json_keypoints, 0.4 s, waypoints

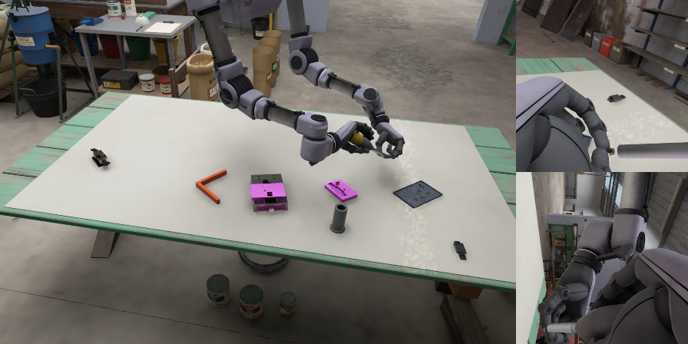R 537 0 203, 67 61 -42, -47 79 40, 26, tips 15 25 124, 22 66 126, 5 66 125, -12 59 122, -31 61 109. L 588 80 128, 18 -74 -64, -98 -18 -7, 0, tips 15 -41 108, 21 -51 109, 5 -45 64, -12 -42 57, -28 -40 52. Base. Camera 939 -1028 827, -52 63 -58, 76 65 1
{"right": {"points": [455.9, -73.9, 252.5, 547.2, -18.3, 193.5, 525.8, 17.6, 211.7], "thumb": [15.1, 25.5, 124.3], "index": [22.2, 66.4, 125.7], "middle": [5.0, 65.7, 124.6], "ring": [-11.9, 59.3, 121.8], "little": [-31.0, 60.8, 109.3]}, "left": {"points": [566.4, 169.2, 205.5, 578.3, 78.3, 127.4, 598.0, 81.9, 128.8], "thumb": [15.3, -40.9, 107.7], "index": [21.2, -51.2, 108.9], "middle": [5.0, -44.6, 64.5], "ring": [-11.7, -42.0, 57.4], "little": [-27.6, -39.6, 52.3]}, "base": [0.0, 0.0, 0.000]}

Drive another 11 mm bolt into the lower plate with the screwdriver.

{"right": {"points": [456.2, -73.9, 253.4, 544.2, -12.8, 197.1, 529.5, 11.9, 209.7], "thumb": [20.8, 64.5, 107.3], "index": [20.2, 40.8, 115.0], "middle": [5.0, 53.1, 119.5], "ring": [-12.0, 59.3, 121.8], "little": [-31.6, 61.6, 109.4]}, "left": {"points": [562.9, 168.0, 210.0, 575.9, 76.8, 132.4, 595.5, 80.6, 133.9], "thumb": [16.1, -42.2, 106.2], "index": [21.3, -47.8, 106.8], "middle": [5.0, -44.6, 64.4], "ring": [-11.5, -41.3, 58.0], "little": [-27.2, -39.0, 52.5]}, "base": [0.1, -0.1, 0.000]}
